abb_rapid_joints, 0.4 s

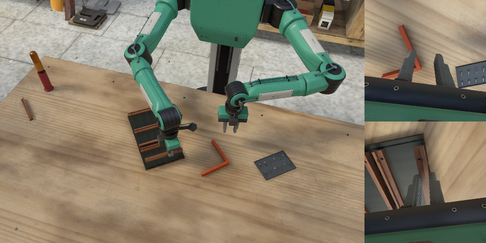R joints 77 9 -76 53 -108 91 -85, 752 -61 74, 0 -1 -100, 79 61 0, 13. L joints 83 35 -85 97 84 -92 77, 604 150 121, 0 0 -100, -26 97 1, 31. Torso joints 566. Base. Camera 1413 192 1122, -61 -19 -77, -30 96 0
T_ROB_R: MoveAbsJ [77.2,9.1,-76.3,52.9,-107.6,91.5,-85.3], vmax, fine, tool0;
T_ROB_R: g_MoveTo 13.2;
T_ROB_L: MoveAbsJ [82.7,35.2,-84.9,97.1,83.9,-91.7,76.7], vmax, fine, tool0;
T_ROB_L: g_MoveTo 31.3;
Set_torso [565.8];
Set_base [0.0,0.0,0.0];

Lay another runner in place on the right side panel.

T_ROB_R: MoveAbsJ [74.7,8.6,-77.5,51.0,-108.5,88.2,-86.4], vmax, fine, tool0;
T_ROB_R: g_MoveTo 0.0;
